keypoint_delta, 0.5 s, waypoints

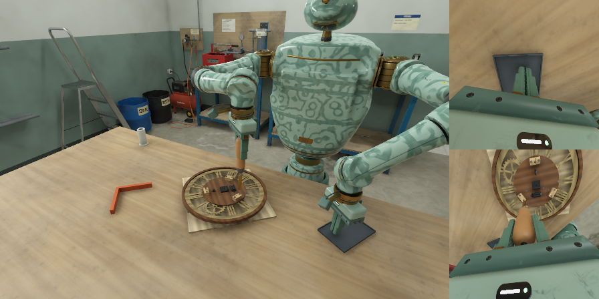R 47 367 641, 0 100 0, -30 0 96, 34. L 327 554 500, -1 100 0, -25 0 97, 2. Base. Camera 578, -1 49 87, 100 1 0

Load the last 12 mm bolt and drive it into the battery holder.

R500499500498500510503500491 L544503511427487477425487486 B500500500
